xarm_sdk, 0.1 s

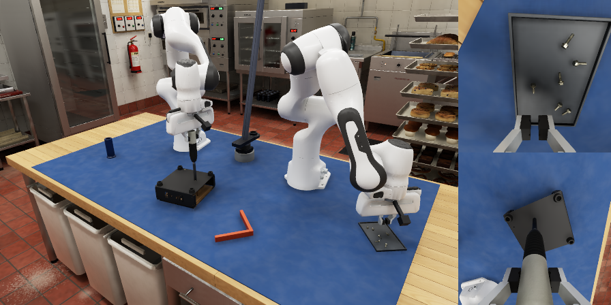R 413 47 263, 0 0 -100, 99 -17 0, 30. L 216 730 42, 0 0 -100, 67 -74 0, 8. Camera 1257 891 717, -72 -57 -40, -61 79 -3
right.set_servo_cartesian([413.0, 46.5, 262.8, 179.8, 0.2, 80.3])
right.set_gripper_position(320)
left.set_servo_cartesian([216.5, 730.2, 42.1, -179.9, 0.0, 42.0])
left.set_gripper_position(89)

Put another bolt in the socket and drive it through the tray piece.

right.set_servo_cartesian([412.6, 45.7, 258.2, 180.0, 0.6, 80.3])
right.set_gripper_position(0)
left.set_servo_cartesian([216.5, 730.1, 42.2, -179.9, 0.0, 42.0])
left.set_gripper_position(98)
